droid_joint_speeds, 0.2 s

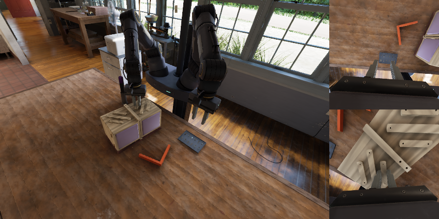R joints -28 54 8 80 -26 61 11, 478 64 182, -1 0 -100, 63 -78 -1, 15. L joints -19 30 -62 82 11 70 -39, 451 440 292, 1 0 -100, 0 -100 0, 36. Torso joints 536. Base. Camera 900 605 725, -59 -47 -65, -65 76 5

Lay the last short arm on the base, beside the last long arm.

[-0.08, -0.06, 0.02, 0.05, 0.02, 0.03, 0.08, 1.00, 0.00, 0.00, 0.00, 0.00, 0.00, 0.00, 0.00, 0.67, 0.000, 0.000, 0.000, 0.00]
